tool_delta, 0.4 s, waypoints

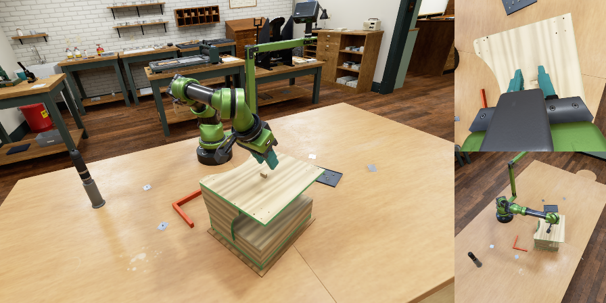R 77 348 537, 37 87 33, 65 1 -76, 31. Camera 1350, -4 50 86, 100 9 0

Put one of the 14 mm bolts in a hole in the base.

R573491530486496525484
